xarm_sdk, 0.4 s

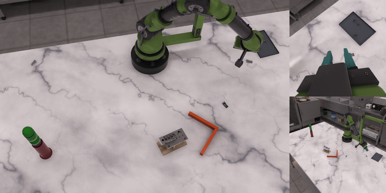R 71 400 80, -51 26 -82, 46 89 0, 39. Camera 816 -187 1096, -49 10 -86, 20 98 0
arm.set_servo_cartesian([70.9, 400.3, 80.3, 180.0, -34.9, 152.9])
arm.set_gripper_position(353)

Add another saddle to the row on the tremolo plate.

arm.set_servo_cartesian([97.9, 319.1, 133.0, 180.4, -34.1, 143.2])
